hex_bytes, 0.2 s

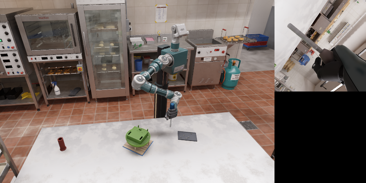R 180 819 1054, -86 10 -50, 51 15 -84, 0, tips 35 63 103, 20 36 70, 6 34 70, -9 30 66, -21 29 64. Base. Camera 1069, -1 50 87, 100 2 0

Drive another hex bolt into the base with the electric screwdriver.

8918D85EB6FC7CE7DCFFF800800800800800800800800800800800800800800800800800800
